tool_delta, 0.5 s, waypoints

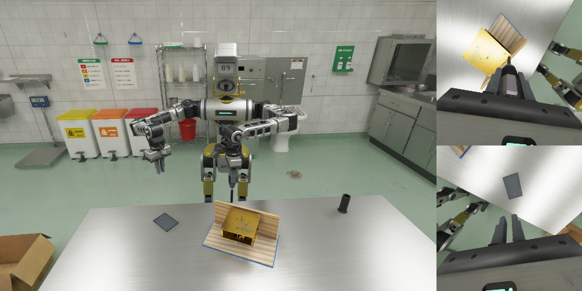R -280 597 940, 0 100 1, -70 0 -72, 12. L 58 579 849, -1 100 0, -16 -1 99, 33. Base. Camera 1650, 0 44 90, 100 0 0

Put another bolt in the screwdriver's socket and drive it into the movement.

R500500500 L498501516499501500490 B500500500
